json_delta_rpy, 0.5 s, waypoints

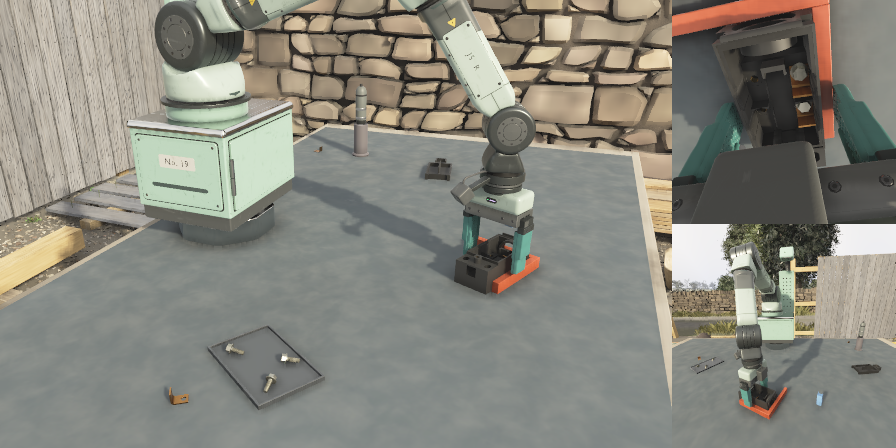R 539 -13 37, 0 0 -100, 92 -39 0, 82. Camera 638 -919 476, -36 84 -40, 92 39 -1

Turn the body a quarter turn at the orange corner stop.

{"arm": {"position": {"x": -0.4, "y": 0.3, "z": -0.2}, "rotation": {"roll": 0.0, "pitch": 0.0, "yaw": -0.3}, "grip": 0.54}}
